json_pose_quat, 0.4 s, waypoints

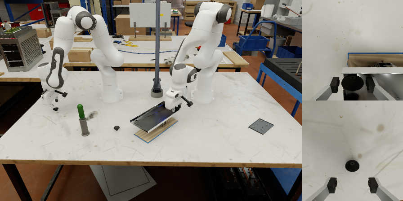R 244 -725 69, 0 0 -100, 100 -6 0, 58. L 360 123 109, 0 0 -100, 75 -66 0, 49. Camera 1457 -22 805, -86 -1 -51, -2 100 0
{"right": {"position": [0.244, -0.725, 0.069], "rotation": [0.001, -0.729, -0.685, -0.001], "gripper": 0.058}, "left": {"position": [0.360, 0.123, 0.109], "rotation": [0.001, 0.911, 0.412, 0.002], "gripper": 0.049}}

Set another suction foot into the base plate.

{"right": {"position": [0.245, -0.727, 0.022], "rotation": [0.001, -0.729, -0.684, -0.001]}, "left": {"rotation": [0.001, 0.912, 0.411, 0.002]}}
